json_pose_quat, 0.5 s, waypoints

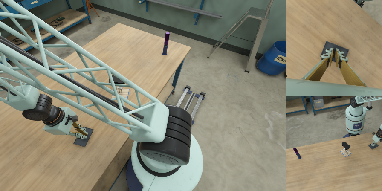R 477 120 28, -15 -9 -98, -52 86 0, 10. Base. Camera 19 149 825, 31 -49 -81, -84 -54 0
{"arm": {"position": [0.477, 0.120, 0.028], "rotation": [0.084, 0.266, -0.960, 0.024], "gripper": 0.010}, "base": [0.000, 0.000, 0.000]}

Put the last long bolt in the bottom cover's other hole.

{"arm": {"position": [0.477, 0.120, 0.029], "gripper": 0.005}}
